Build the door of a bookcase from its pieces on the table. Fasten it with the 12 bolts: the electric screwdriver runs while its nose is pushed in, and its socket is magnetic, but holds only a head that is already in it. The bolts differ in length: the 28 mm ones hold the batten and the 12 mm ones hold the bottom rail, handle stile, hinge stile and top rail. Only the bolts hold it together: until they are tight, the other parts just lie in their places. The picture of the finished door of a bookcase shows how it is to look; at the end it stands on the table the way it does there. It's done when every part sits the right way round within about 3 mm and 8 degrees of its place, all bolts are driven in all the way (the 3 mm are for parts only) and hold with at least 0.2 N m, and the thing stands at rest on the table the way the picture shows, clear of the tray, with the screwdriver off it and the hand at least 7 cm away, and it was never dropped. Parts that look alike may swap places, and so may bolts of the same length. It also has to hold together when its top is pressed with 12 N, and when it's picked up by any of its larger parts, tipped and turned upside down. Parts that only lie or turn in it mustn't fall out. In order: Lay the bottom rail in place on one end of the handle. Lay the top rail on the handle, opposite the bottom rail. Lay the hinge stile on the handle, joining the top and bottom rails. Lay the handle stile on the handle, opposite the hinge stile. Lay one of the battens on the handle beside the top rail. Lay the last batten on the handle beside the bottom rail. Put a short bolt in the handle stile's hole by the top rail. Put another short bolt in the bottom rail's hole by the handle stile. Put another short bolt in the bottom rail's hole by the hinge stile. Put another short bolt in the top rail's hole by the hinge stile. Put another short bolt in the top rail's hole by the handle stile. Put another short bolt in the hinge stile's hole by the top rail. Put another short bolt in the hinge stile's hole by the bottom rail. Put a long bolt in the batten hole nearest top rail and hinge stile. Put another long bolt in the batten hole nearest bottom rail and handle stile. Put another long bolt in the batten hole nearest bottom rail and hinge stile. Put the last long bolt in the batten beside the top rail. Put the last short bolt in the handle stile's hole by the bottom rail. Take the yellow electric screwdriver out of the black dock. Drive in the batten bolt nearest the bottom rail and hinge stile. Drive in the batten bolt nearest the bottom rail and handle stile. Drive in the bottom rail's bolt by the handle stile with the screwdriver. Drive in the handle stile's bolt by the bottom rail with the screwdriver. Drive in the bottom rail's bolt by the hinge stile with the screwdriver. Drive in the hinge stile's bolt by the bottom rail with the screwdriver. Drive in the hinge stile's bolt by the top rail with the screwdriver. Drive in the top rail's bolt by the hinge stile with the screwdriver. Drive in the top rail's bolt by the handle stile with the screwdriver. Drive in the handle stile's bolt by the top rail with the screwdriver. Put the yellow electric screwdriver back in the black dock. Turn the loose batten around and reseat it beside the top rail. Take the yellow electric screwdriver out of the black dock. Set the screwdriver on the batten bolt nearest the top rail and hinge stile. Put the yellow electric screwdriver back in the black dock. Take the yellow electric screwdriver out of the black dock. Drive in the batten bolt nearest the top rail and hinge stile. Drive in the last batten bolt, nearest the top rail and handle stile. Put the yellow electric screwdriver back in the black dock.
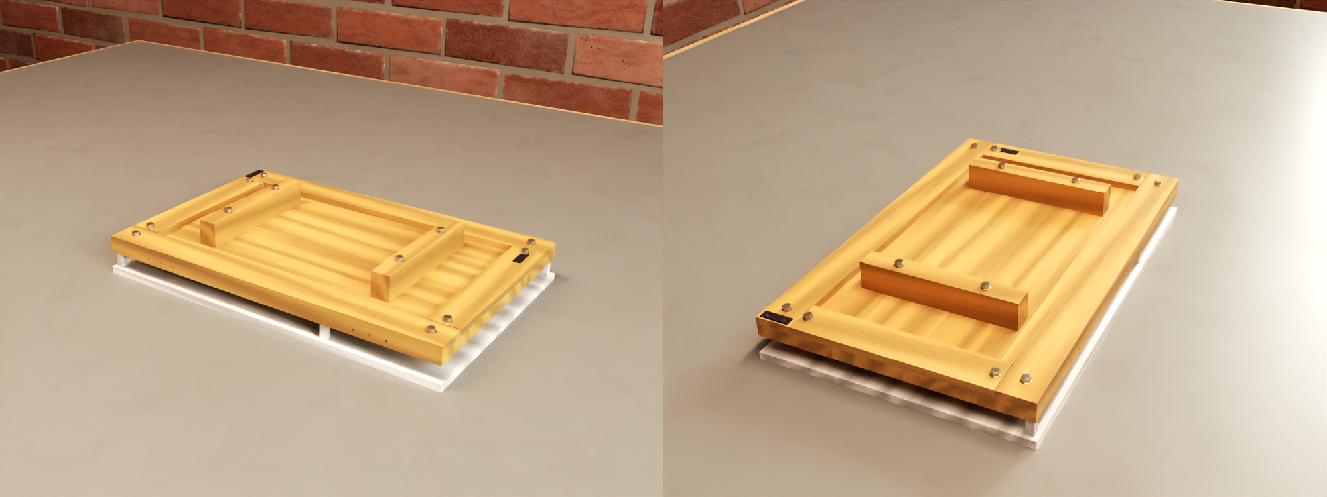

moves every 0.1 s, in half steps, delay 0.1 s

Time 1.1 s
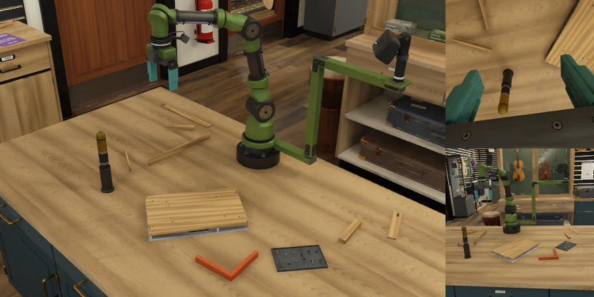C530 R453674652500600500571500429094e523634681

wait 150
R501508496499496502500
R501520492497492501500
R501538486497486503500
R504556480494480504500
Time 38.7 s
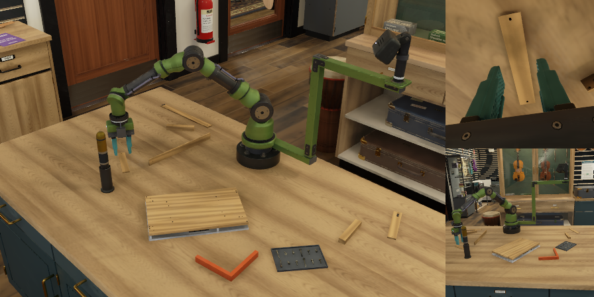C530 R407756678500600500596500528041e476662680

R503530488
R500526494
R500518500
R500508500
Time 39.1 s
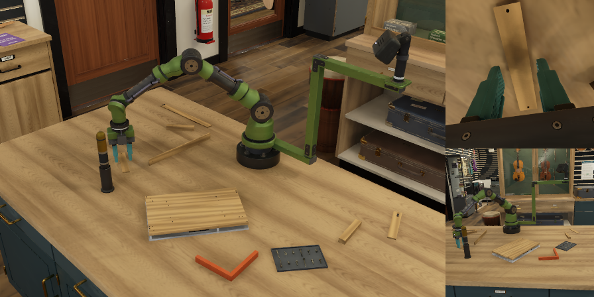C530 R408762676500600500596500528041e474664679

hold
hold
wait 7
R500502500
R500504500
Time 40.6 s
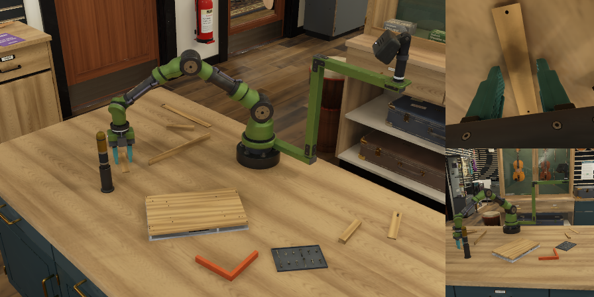C530 R408764676500600500596500528041e474665679

hold
hold
R500500500500500500460
hold
hold
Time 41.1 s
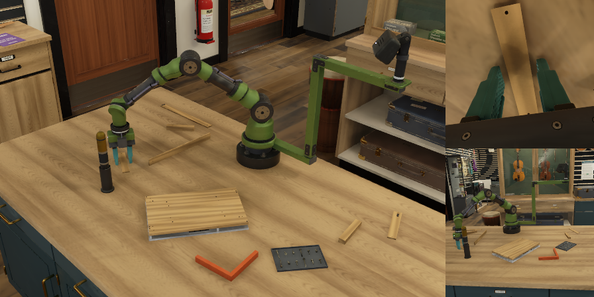C530 R408764676500600500596500528041e473665679

hold
hold
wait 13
R500496500
R500492500
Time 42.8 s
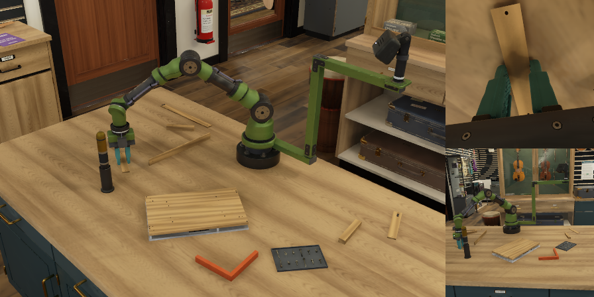C530 R408764676500600500596500528026e473665679

R501484498
R504478495
R513476484
R523478470
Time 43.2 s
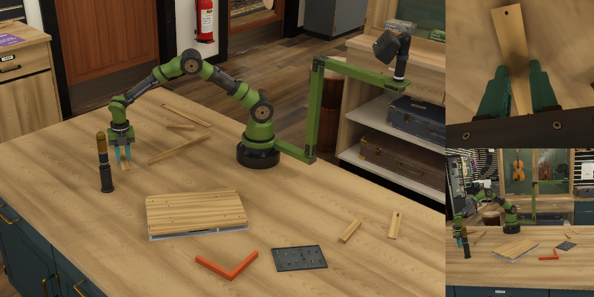C530 R408761676499600500596500528026e475664679

R537482450501502498500
R552486435
R561490428500502500500
R565492425500502500500e541470462
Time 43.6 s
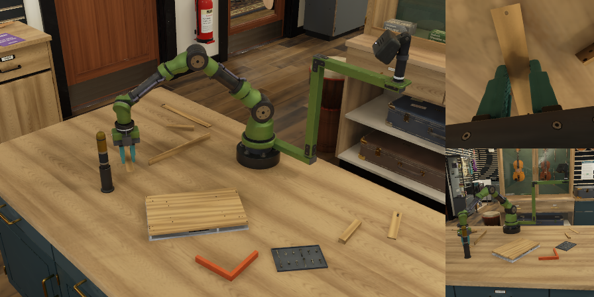C530 R416757666500600500596500527026e480658674

R567494423
R571494425498502499500
R574494428498504499500
R578492430
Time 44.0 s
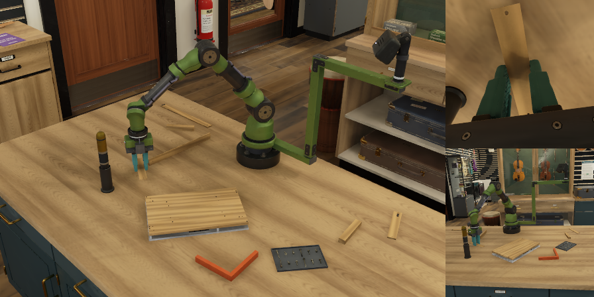C530 R430756649499600500597500526026e490651667

R581490433501502498500
R582490436
R582492440500502500500
R583492443
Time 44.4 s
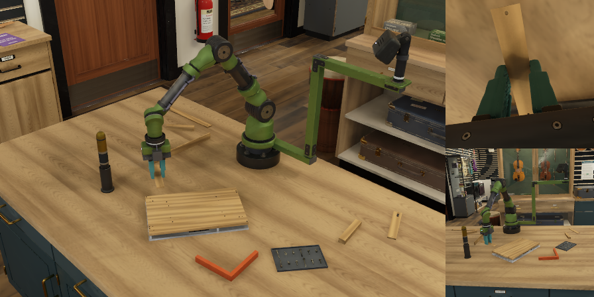C530 R447754635500600500597500524026e500646663

R584492445501502498500
R588492447501504498500
R591494450
R593494455498502499500
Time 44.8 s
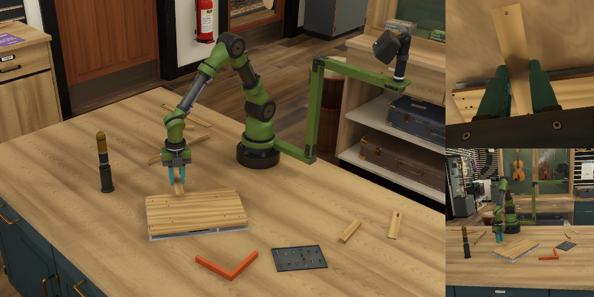C530 R466752623500600501598500522026e509643660

R594492458498502499500
R595490461
R594492464501502498500
R591494472501504498500
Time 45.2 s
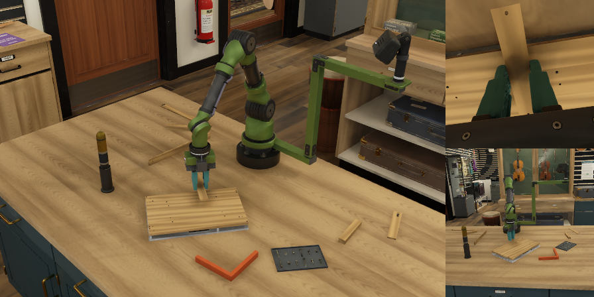C530 R486750613500600500598501521026e518640660

R578494477
R561494481
R535496488
hold
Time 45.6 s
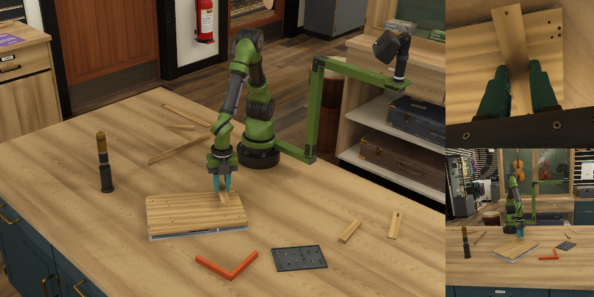C530 R503749608500600500598500519026e524638661

hold
R500500500
hold
hold
hold
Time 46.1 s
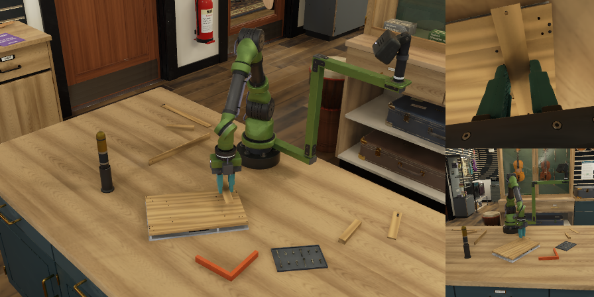C530 R504749608500600500598500519026e525638661

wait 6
R501500498
R509504493500502500500
R520510488
R532516480
R538522474
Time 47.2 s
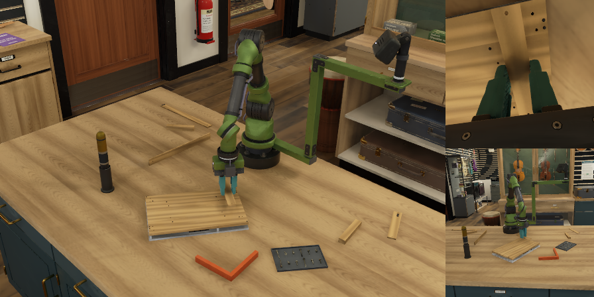C530 R507750606500600500598500518026e525639659

R536524474497500501500
R530524480
R518518488
R506512496
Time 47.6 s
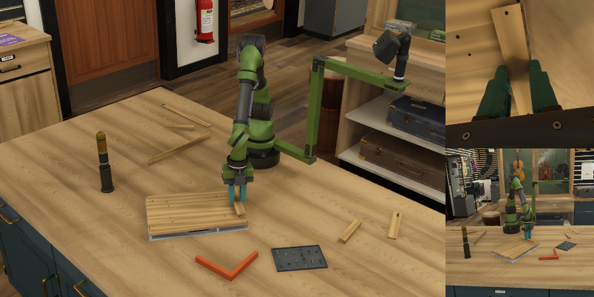C530 R514755601500600499598500518026e526641654

hold
hold
hold
R500500500
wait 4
R502502501
R502504501
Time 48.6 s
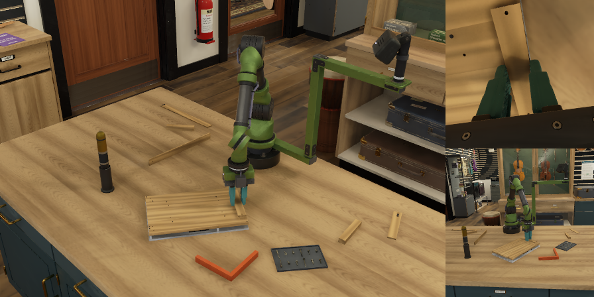C530 R515756601500600499598500518026e526642652

R500506500
R500506500
R500506500
hold
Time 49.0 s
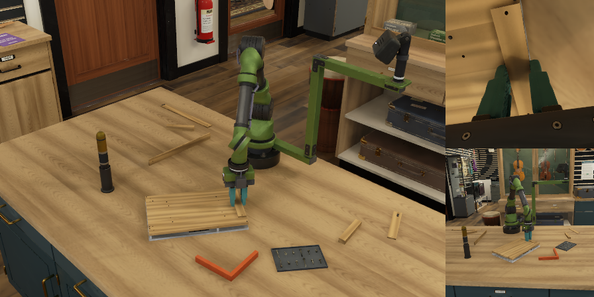C530 R515757601500600500598500518026e526642652

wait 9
R500504500500500500514
R500504500500500500508
hold
hold
hold
hold
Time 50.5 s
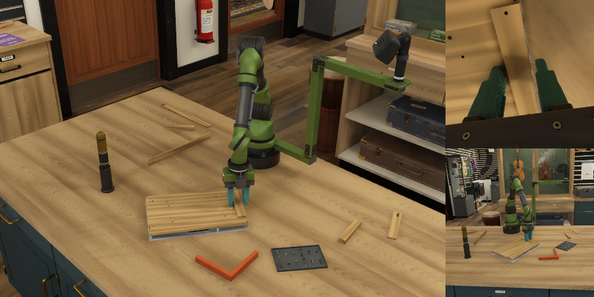C530 R514758601500600500598500518037e525642651

hold
R502498501
R502494501
R500486500
R498478499500500500511
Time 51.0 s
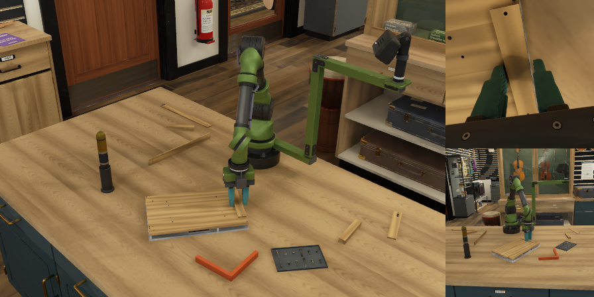C530 R515757601500600500598500518034e526642652

R497472503
R493470506500500500533
R490470513
R486468518500500500540
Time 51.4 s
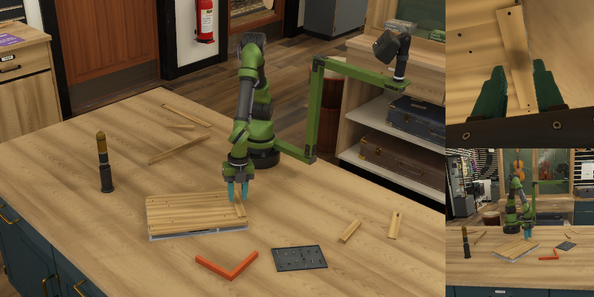C530 R514752602500600500598500518035e527640656

R482468523500500500537
R481468527500500500530
R481468527
R480470524
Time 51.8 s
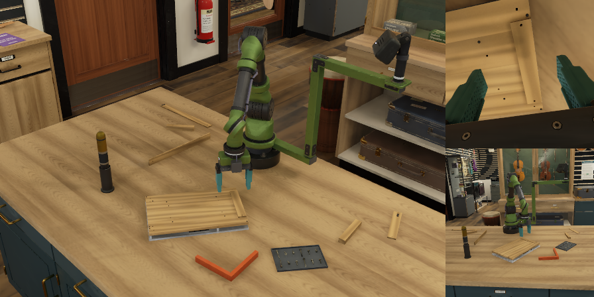C530 R511745606500600499598500518093e528637664

R487480516503500499500
R494492509
hold
R500500500
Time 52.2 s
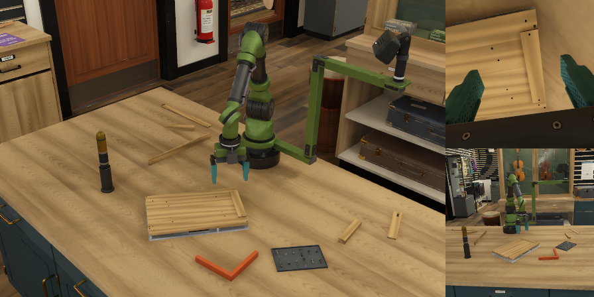C530 R508740610500600500598500518094e529636668

hold
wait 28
R505500498500502500500
R515502495502506501500
R530504490504510501500
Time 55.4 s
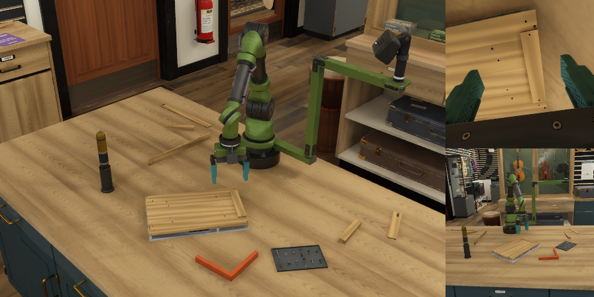C530 R508740610500600500598500518094e529636668

R548506487506516500500
R569506483506522500500
R585506480509528499500
R593506477511532500500
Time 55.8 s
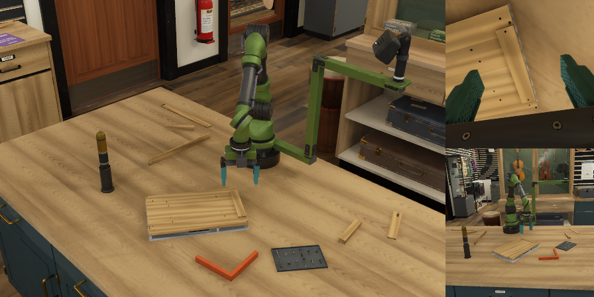C530 R518741607500600504600500506094e530636665

R596506476512532498500
R596506476512532498500e525516458
R597508474512532498500
R595508473510532497500
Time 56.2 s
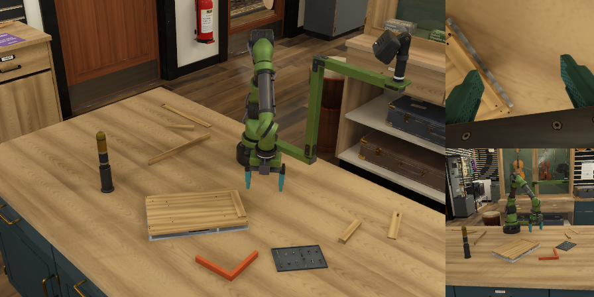C530 R539743602502599513598500483094e534639657

R595506473509532495500
R597506474509532495500
R598508475511532494500
R598508477511530494500
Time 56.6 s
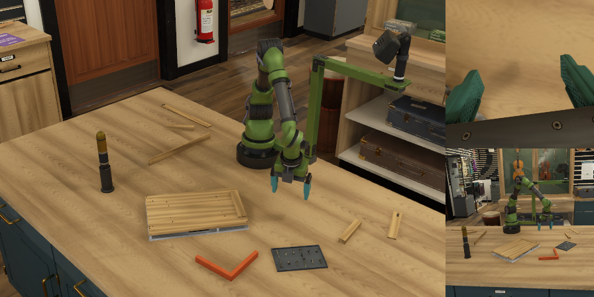C530 R559744596508598519591500459094e540644647

R596506476509530493500e518530460
R597508474507532492500e512532460
R597508472507532492500e510534459
R598508470507532492500e510538459
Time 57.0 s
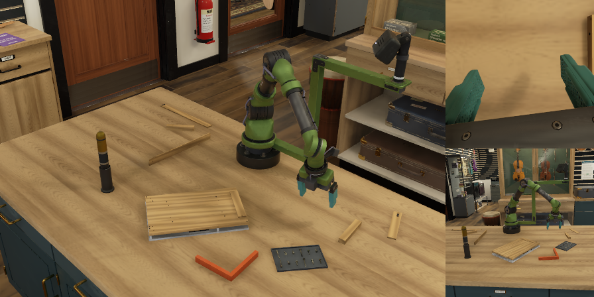C530 R580746591518596523579500439094e545650638

R598506470506532491500e509540461
R597506472506532491500e512540464
R597506472506532490500e516542465
R598506470504532489500e518546466
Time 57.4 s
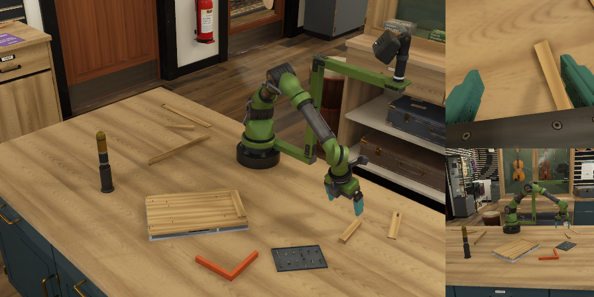C530 R602747585528593523563501422094e548659629

R597506468504532489500e516550465
R595506467504530489500e515554467
R592504470502530490500e518554471
R584502473502528490500e518548477
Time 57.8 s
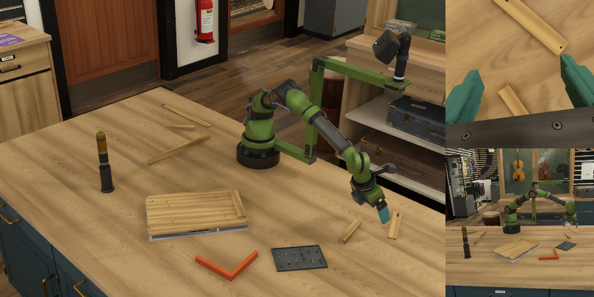C530 R623749578540589520543501410094e552670622

R567502477501522492500e519542484
R543502483500514494500
R521500491
R505500498498502499500
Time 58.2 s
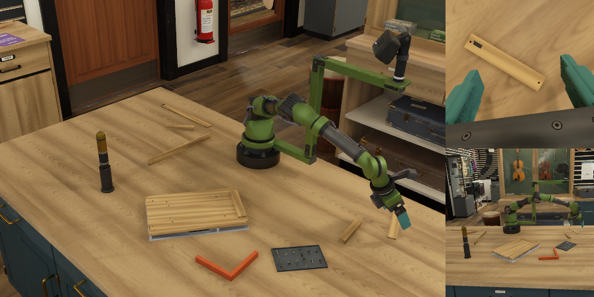C530 R637749574547587515528501404094e557679618

hold
R498500499
hold
hold
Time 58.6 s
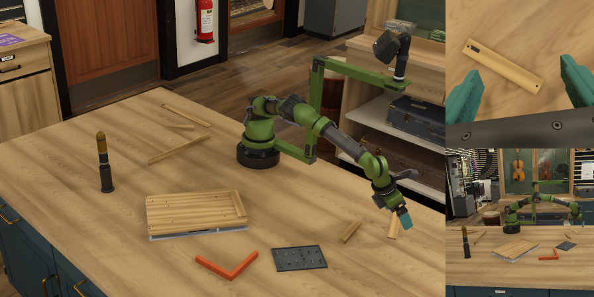C530 R638749574548587514527500404094e557679618

hold
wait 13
R502500501500502500500
R504502501499506502500e494500498
R506502502499512504496
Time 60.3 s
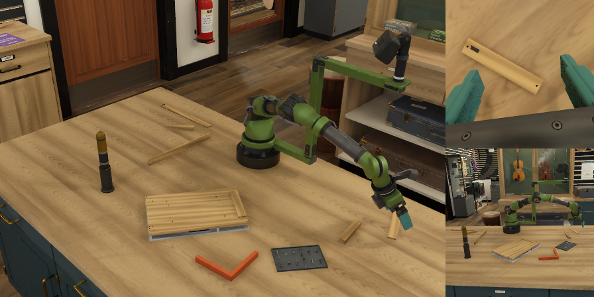C530 R638749573548587513526500403094e557679618

R509504504500518506500e500492504
R514506508498524510492e506490507
R516508509497530512500
R516508509499534513490e520486514
